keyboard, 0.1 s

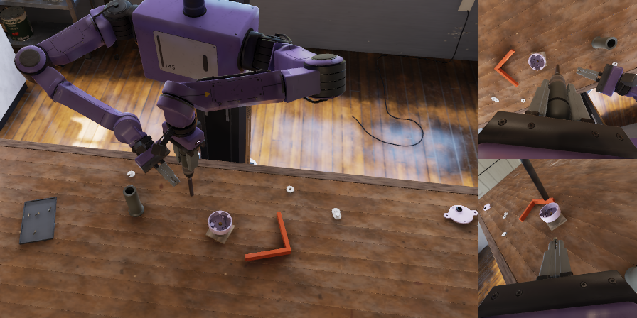R -194 1067 757, 65 51 -56, -73 23 -64, 2. L -132 874 685, 0 100 0, -75 0 66, 31. Base. Camera 1923, 0 79 62, 100 0 0

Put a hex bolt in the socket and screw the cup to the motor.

R> d11 f5 s8 k3 q1 j1 x2 L> d5 f5 w3 x30
